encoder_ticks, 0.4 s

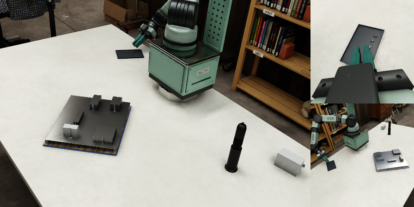R joints 145 77 35 93 9 53 -134, -65 -443 812, 82 6 -58, 6 -100 0, 10. Camera 1039 1033 1687, -54 -62 -57, -78 62 7
3700,2921,2448,3102,2147,2648,520,10

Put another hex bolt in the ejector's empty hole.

3696,2927,2447,3103,2146,2638,519,10
